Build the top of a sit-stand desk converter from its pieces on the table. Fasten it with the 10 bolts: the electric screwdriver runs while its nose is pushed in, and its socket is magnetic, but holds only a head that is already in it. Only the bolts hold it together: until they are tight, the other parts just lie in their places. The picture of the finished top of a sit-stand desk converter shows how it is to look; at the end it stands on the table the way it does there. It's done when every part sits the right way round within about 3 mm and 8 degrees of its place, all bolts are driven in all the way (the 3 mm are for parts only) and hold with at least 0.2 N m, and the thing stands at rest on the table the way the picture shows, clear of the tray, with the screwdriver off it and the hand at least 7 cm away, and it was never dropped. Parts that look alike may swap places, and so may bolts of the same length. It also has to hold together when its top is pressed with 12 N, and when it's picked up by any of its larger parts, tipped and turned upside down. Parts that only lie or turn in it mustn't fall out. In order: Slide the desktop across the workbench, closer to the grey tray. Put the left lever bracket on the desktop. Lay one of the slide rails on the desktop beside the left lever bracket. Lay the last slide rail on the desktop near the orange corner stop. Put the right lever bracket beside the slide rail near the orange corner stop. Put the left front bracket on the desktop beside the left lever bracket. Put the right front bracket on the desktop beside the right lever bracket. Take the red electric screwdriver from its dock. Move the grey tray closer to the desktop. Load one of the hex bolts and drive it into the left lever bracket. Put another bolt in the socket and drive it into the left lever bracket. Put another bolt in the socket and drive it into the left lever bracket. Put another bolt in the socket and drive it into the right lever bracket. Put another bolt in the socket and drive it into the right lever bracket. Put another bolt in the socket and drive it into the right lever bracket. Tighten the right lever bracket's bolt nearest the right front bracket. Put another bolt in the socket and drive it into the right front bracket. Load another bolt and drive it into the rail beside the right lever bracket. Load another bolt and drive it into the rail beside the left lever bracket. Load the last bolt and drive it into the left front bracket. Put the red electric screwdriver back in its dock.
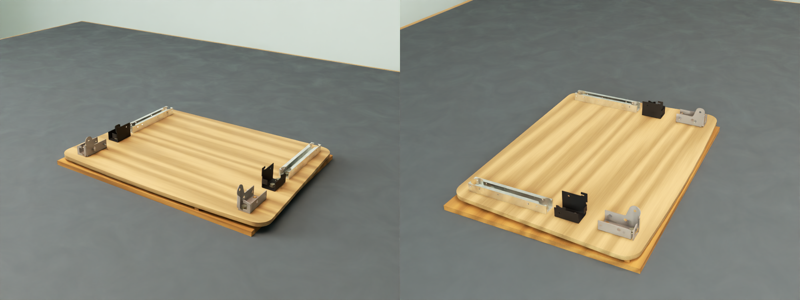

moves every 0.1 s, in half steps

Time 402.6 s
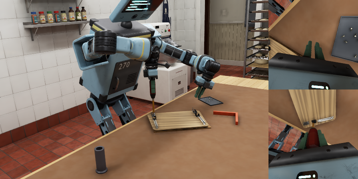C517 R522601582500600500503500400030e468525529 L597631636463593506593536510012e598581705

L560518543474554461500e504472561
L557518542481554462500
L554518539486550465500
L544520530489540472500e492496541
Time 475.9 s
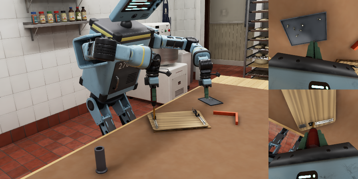C517 R522610578500600501503501400030e467532528 L612634640507600494490495401002e605557716

L440490427488528479500e507504457
L437492426487530477500
L439492425487530477500
R500508500 L442490426489530476500
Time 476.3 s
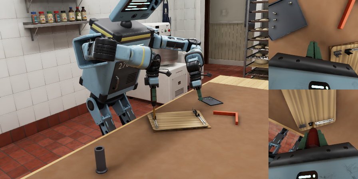C517 R522611578500600501503501400030e467532528 L598632623521596482467490406002e606559705

L446490426491530476500
L445488425493528475500
L445488423492528473500e490508412
L443492423492526473500
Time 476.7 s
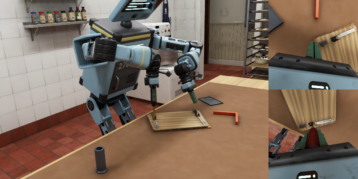C517 R522611578500600501503501400030e467533528 L585630607534589470445493417002e604562688

L449500434495522476500
L460508447497518480500
R500508500 L476522466497512486500
L488534485498506494500
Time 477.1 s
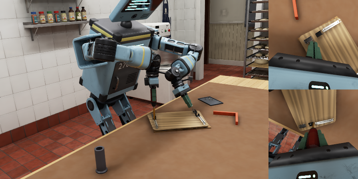C517 R522611578500600501503501400030e467533528 L577631595542583462434499425002e600566673

L496538495499502498500
L499534498
L500528500
R500508500 L499518498
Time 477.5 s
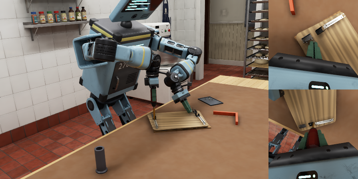C517 R522611578500600501503501400030e467533528 L576638594543582462433500426002e598570672

L500514500
L500516500
hold
R502508499
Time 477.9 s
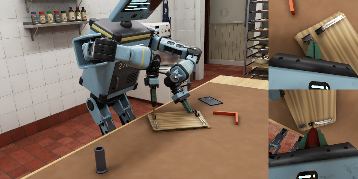C517 R522611578500600500503500400030e468533528 L576639594543581461433500426002e598570672

hold
hold
hold
R499508498
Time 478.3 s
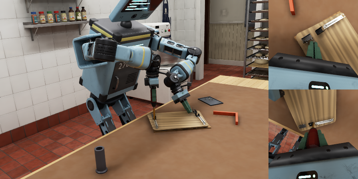C517 R522611578500600500503500400030e468533528 L576639594544581461433500426002e598570672

hold
hold
hold
R502508499
